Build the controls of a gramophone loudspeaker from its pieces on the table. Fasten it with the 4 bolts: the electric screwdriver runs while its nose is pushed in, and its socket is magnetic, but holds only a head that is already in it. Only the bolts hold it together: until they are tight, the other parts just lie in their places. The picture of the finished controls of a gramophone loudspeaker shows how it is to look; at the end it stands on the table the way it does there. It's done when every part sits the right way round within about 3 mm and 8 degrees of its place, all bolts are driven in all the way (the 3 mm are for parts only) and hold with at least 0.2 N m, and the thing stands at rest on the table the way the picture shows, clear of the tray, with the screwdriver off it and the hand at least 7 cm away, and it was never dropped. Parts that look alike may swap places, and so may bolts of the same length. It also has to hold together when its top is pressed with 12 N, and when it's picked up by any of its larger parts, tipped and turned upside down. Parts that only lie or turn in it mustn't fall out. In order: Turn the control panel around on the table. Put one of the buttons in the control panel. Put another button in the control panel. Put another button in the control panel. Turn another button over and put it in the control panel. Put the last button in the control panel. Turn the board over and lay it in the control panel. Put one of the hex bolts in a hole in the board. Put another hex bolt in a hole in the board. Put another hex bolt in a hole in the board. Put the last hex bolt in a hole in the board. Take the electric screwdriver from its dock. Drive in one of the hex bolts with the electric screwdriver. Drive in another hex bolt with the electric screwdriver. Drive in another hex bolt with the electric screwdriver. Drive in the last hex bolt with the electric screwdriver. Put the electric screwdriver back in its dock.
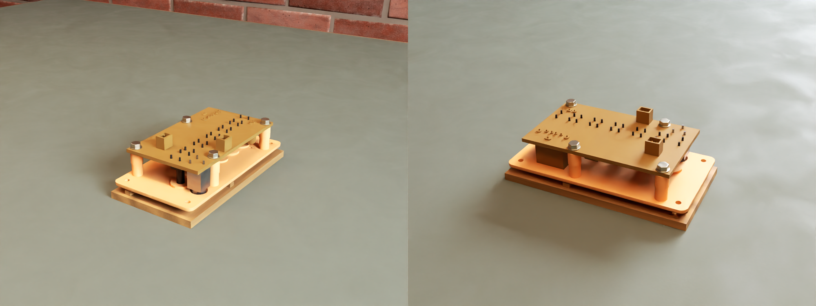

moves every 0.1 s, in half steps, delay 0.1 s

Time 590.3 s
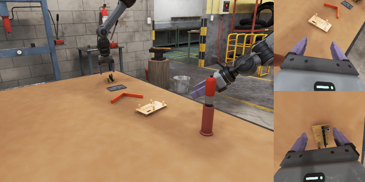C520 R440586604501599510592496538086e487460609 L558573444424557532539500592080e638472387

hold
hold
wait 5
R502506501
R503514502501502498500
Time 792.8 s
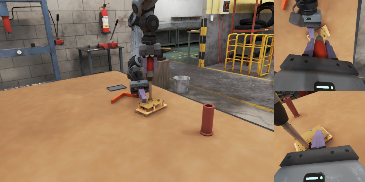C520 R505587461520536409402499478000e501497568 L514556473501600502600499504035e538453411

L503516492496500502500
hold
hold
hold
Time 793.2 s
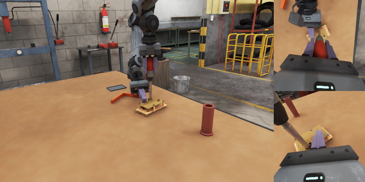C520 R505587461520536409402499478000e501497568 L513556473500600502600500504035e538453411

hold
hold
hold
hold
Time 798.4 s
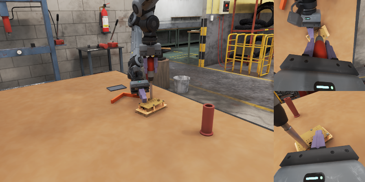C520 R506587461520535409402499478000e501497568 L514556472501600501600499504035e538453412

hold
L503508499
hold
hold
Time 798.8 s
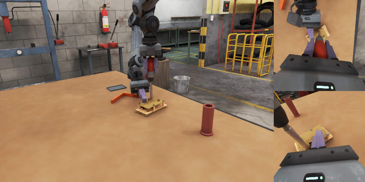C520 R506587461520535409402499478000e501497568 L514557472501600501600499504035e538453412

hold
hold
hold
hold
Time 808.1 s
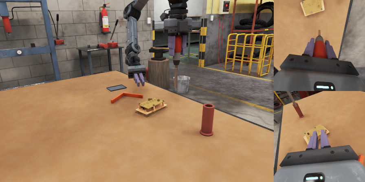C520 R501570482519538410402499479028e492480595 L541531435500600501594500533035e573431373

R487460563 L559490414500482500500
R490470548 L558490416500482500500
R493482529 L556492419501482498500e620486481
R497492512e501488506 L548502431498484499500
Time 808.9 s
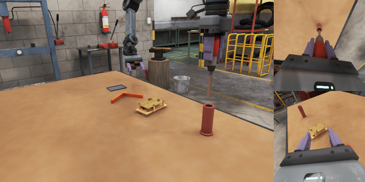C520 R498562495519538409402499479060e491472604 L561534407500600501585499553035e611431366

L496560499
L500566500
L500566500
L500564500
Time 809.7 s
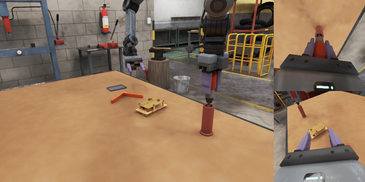C520 R498561496519538409402499479060e491471604 L561560407500600501585500553035e604443368

L500518500
L499512502
L500508500
hold
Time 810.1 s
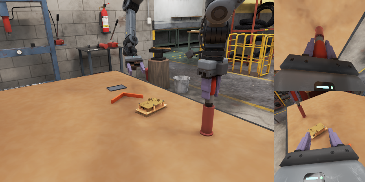C520 R499561496519538409402499479060e491471604 L561564407500600501585500553035e603445368

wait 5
L500500500500500500528
hold
hold
hold
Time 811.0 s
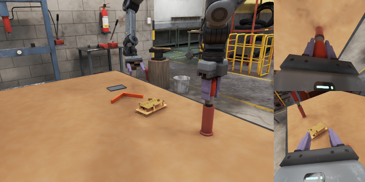C520 R498561496519538409402499479060e491471604 L561565407500600500585500553035e603445368

hold
hold
hold
hold
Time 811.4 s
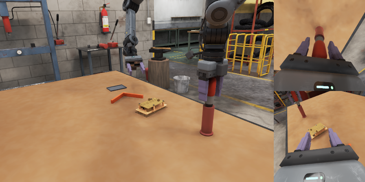C520 R498561496519538409402499479060e491471604 L561564407500600500585500553063e603445368

L500498500
L500484500
L498466499
L499442497
L500424500
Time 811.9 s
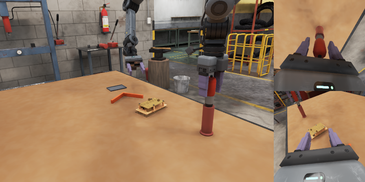C520 R498561496519538409402499479060e491471604 L561557407500600501585500553063e606441367

L500416500
L500418500
L501436498
L501458498
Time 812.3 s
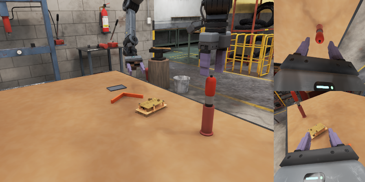C520 R499561495519538409402499479060e491471604 L561540406500600500585500553063e611434366

L500478500
hold
hold
hold
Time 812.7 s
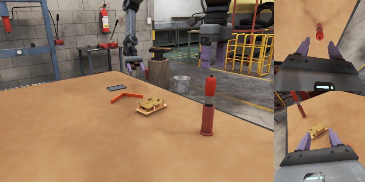C520 R499561496519538409402499479060e491471604 L561537406500600500585500553063e612433366

hold
hold
hold
hold
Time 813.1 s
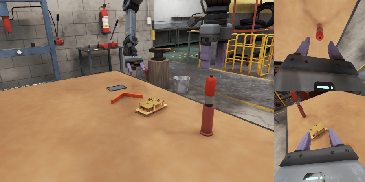C520 R498561496519538409402499479060e491471604 L561537406500600500585500553063e612433366

hold
hold
hold
hold
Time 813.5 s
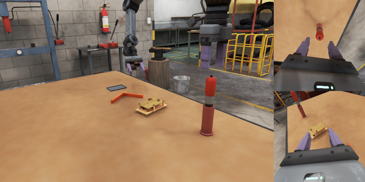C520 R498561496519538409402499479060e491471604 L561537406500600500585500553063e612433366

done
